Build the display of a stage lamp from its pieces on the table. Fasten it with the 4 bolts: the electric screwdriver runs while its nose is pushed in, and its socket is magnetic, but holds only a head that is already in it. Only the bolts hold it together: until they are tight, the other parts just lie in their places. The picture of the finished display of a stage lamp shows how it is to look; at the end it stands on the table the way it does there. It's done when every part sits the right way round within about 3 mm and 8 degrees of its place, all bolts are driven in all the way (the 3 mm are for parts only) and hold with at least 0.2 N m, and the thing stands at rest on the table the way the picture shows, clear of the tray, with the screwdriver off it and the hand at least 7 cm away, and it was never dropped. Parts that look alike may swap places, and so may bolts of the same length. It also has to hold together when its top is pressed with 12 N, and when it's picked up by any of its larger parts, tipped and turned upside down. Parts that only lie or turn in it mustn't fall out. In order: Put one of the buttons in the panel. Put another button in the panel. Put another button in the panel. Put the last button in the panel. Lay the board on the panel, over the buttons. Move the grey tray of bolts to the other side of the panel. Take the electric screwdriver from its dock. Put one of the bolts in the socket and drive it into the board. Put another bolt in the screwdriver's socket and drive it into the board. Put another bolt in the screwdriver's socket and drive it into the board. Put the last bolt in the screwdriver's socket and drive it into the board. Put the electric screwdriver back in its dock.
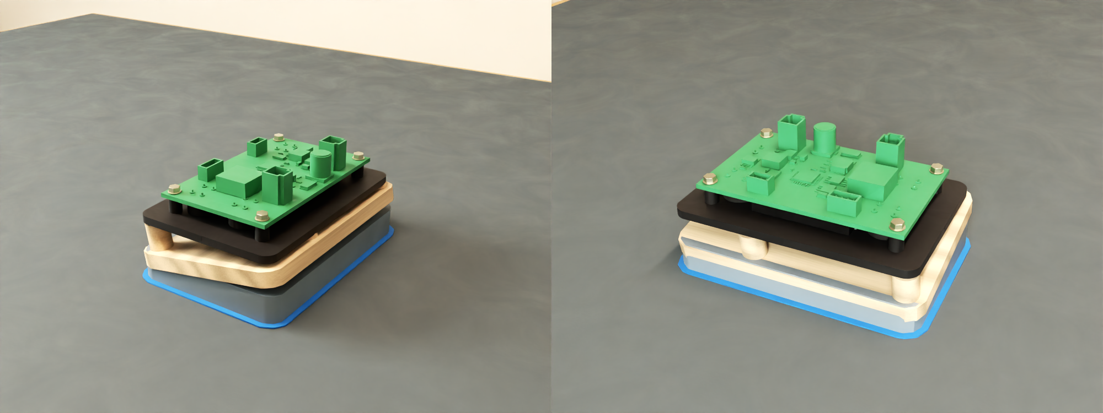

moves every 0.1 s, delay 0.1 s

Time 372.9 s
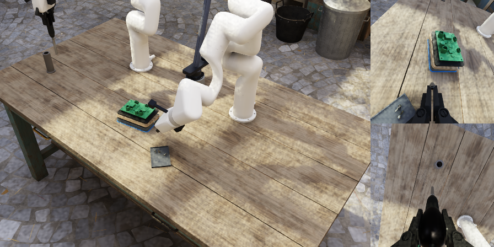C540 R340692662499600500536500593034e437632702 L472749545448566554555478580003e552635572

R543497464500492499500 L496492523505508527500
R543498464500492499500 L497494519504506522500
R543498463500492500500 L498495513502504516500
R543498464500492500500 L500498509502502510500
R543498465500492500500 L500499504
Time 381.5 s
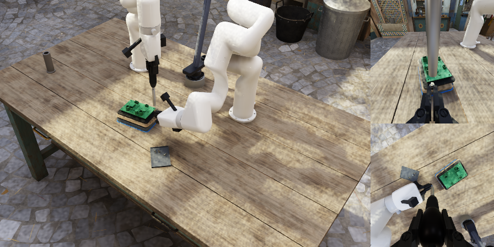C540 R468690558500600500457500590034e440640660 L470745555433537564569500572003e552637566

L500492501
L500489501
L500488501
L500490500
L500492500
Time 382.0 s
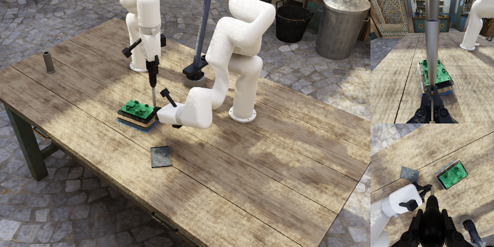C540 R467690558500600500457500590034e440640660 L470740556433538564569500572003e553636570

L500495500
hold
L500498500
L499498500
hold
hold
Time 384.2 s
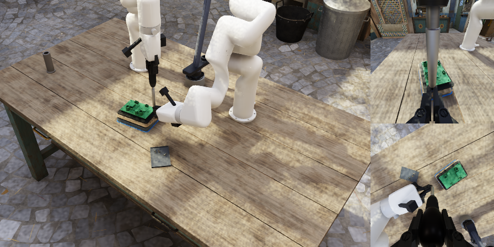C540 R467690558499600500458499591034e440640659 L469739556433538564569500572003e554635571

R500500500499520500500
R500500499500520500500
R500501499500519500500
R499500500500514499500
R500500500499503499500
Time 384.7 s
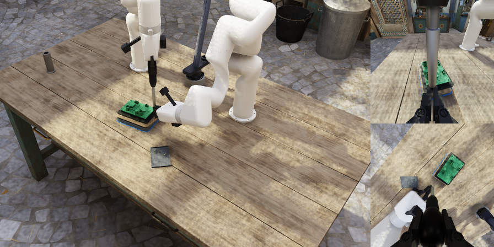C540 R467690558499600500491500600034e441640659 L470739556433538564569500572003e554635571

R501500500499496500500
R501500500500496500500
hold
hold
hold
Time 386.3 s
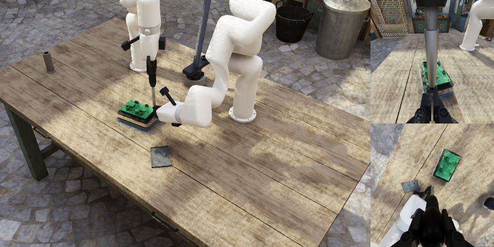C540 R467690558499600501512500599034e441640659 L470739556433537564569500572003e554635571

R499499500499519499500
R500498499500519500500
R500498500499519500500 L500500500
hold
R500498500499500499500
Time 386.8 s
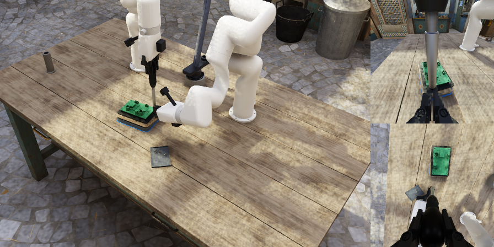C540 R467691558499600500544500590034e441640660 L470739556433537564569500572003e554635571

R500499499500495500500
R501498500500497500500
hold
R500498500 L500500500
hold
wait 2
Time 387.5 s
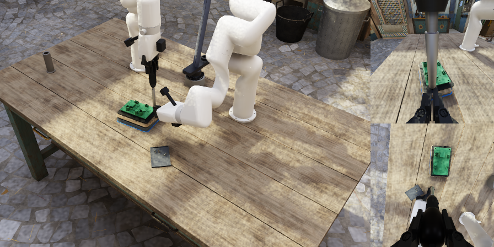C540 R467691558500600500541500591034e441640660 L470739556433537564569500572003e554635571

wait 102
L500499500
L500498501500500499514
L500498501500500500507
hold
L500500499500500500500
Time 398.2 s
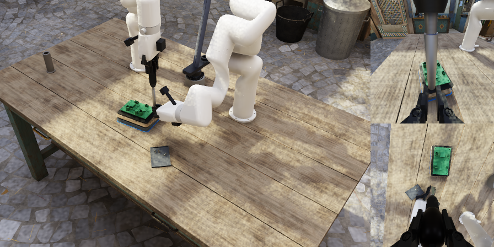C540 R467690558500600500541500591034e441640660 L470738556433537564569500572013e554635572

hold
R499499500500499500500 L502502497
R499498501500497500500 L504504496500500499500
R497498502500494500500 L506507491500499495500
R496499503500491500500 L506508489501498489500
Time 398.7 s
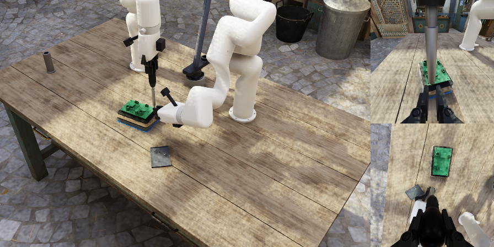C540 R467690558500600500538500592034e441640660 L471739555433538564569499572013e554635571

R493503504500487500500 L507510485502496482500
R492506505500484500500 L506509484502495477500
R492507506500482500500 L505508483502493472500
R492507506500482500500 L504508484502491468500
R491508506500482500500 L503507484501490467500
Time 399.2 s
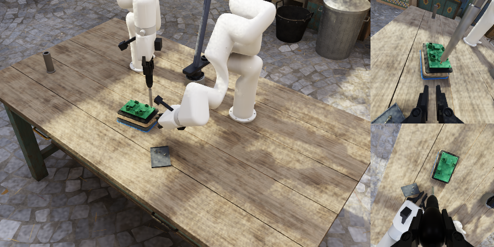C540 R463693560500600500512500599034e440638664 L474744547447559561556470578013e554635571

R491508506500482500500 L503507483499489467500
R490508506500482500500 L503507483498487468500
R491508506500481500500 L503508483497486468500
R491508506500481500500 L504508483495485469500
R492509506500482500500 L504507483494485470500
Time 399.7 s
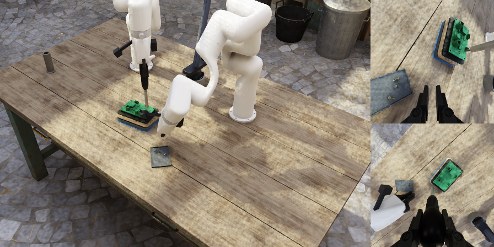C540 R458698563500600500478500598034e439636668 L476748538476582551513450586013e551636571

R493508505499485500500 L504507482492484470500
R494511504500489500500 L505508482491483470500
R496512503500493500500 L504507483490483471500
R498513502500496500500 L504506483489483472500
R499512501500498500500 L503508484488485474500
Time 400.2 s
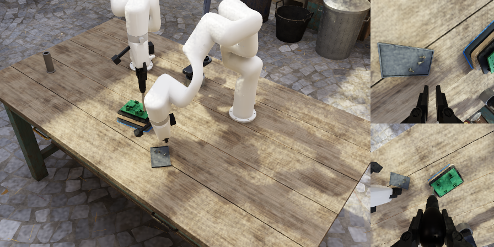C540 R455703565500600499458501591034e438635671 L479752528510593536463470588013e543639566

R500510500 L503510487488487478500
R500507500 L503514491491490483500
R500505500 L502517494493493489500
L502519497496496494500
L500517499
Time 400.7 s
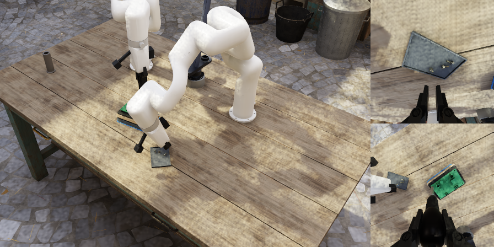C540 R455708566500600499457501590034e438635671 L480759523533591526441499581013e533646562

L500514499
L500510500500500499500
L500505500
hold
hold
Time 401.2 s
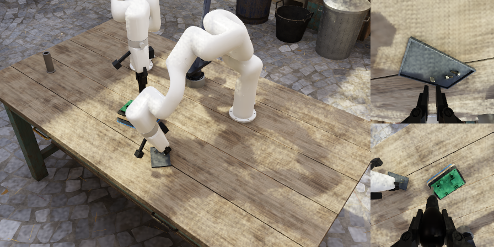C540 R455708566500600499457501590034e438635671 L480764523534591525440500580013e530648560

hold
hold
hold
hold
hold
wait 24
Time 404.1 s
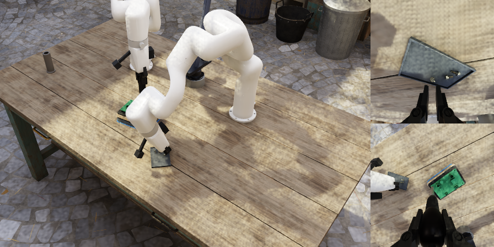C540 R455708566500600499457501590034e438635671 L480764523534591525440500580013e530648560

hold
hold
hold
hold
hold
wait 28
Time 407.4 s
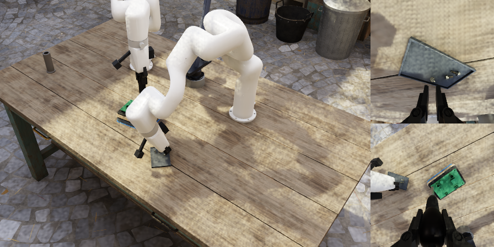C540 R455708566500600499457501590034e438635671 L480764523534591525440500580013e530648560

hold
hold
hold
hold
hold
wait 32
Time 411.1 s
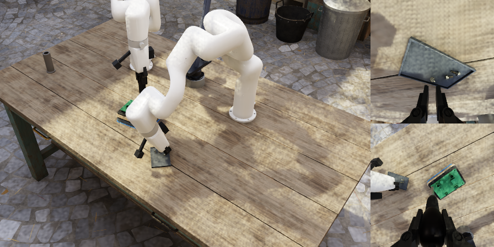C540 R455708566500600499457501590034e438635671 L480764523534591525440500580013e530648560

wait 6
L500501501
L500503501
L501505501
L501506501
L500505500
L500505500
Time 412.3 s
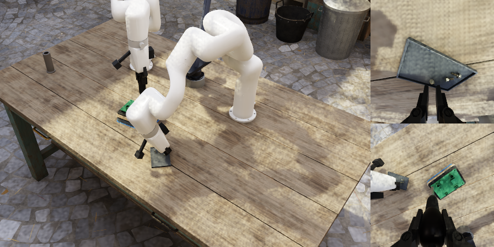C540 R455708566500600499457501590034e438635671 L480766523534591525440500580013e529649560

L500504500
L500503500
L500502500
hold
L500500500500500501494
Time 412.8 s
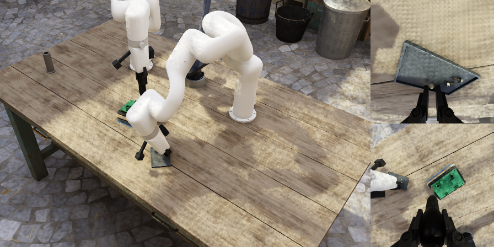C540 R455708566500600499457501590034e438635671 L480768523534591525440500580013e529650559

hold
hold
hold
hold
hold
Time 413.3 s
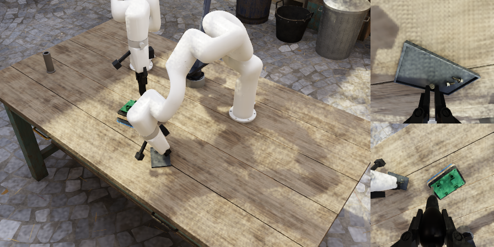C540 R455708566500600499457501590034e438635671 L480768523533591525440500580008e529649559

L500501500500500500497
hold
hold
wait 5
L500500500
L500497500
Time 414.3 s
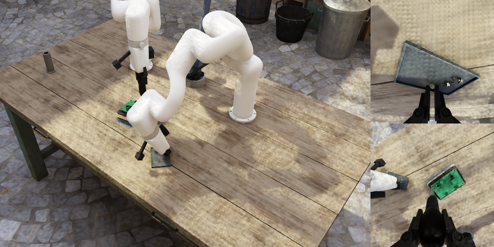C540 R455708566500600499457501590034e438635671 L480768523533591525440500580008e529649559

L499494499
L497492495
L495493491
L491495485
L489498483
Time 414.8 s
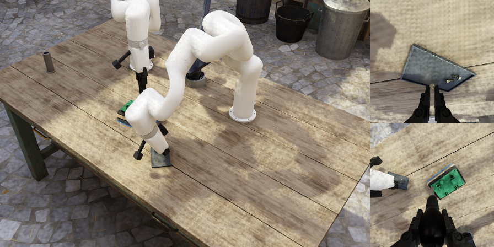C540 R455708566500600499457501590034e438635671 L478765520533591525441499580008e529649559

L491502485
L494504490
L496506495
L498505499
L500505500
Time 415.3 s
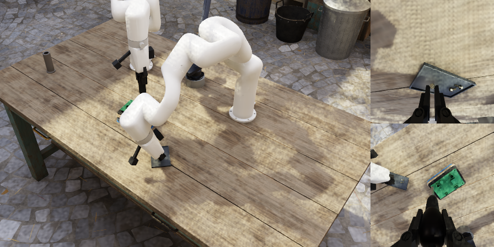C540 R455708566500600499457501590034e438635671 L475766515533591525440499580008e526654555

L500503500
hold
L500501500500500500506
L500500500
hold
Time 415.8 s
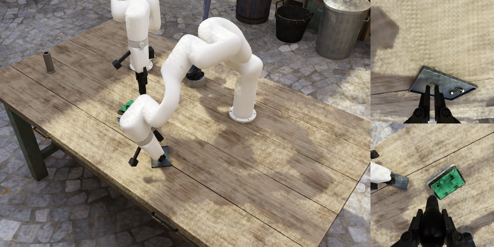C540 R455708566500600499457501590034e438635671 L475767515533591525440500580009e525654555

hold
hold
hold
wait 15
L500499500499499500500
L500498501497496501500
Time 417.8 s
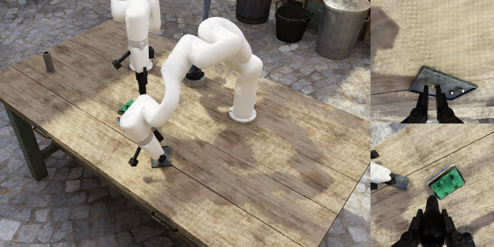C540 R455708566500600499457501590034e438635671 L475767515533591525440500580014e525654555

L500499502495491503500
L501501502493487505500
L501502503492485506500
L500501503492485507500
L500501504493484507500
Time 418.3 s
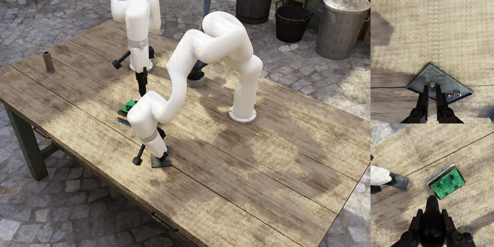C540 R455708566500600499457501590034e438635671 L475767516522595520425503567014e529650559

L501501503493484507500
L500502503494485507500
L500502502496489505500
L501502501498494503500
L500501501499498502500
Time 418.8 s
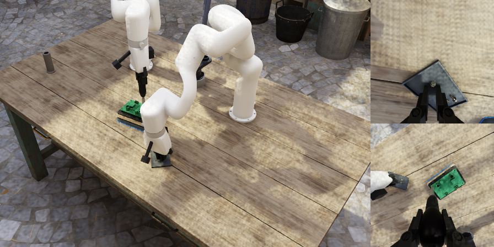C540 R455708566500600499457501590034e438635671 L475768517508599514411500546014e534644563

hold
L500501500
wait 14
L500500500
L499499500
hold
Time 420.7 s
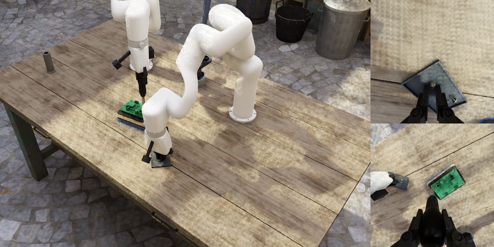C540 R455708566500600499457501590034e438635671 L475769517507599514411500545014e535644564

L498501499
L499501499500500500487
L500501499
hold
hold
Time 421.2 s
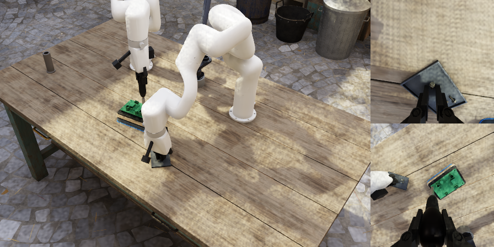C540 R455708566500600499457501590034e438635671 L475769517507599514411500545010e535644564

hold
hold
hold
hold
hold
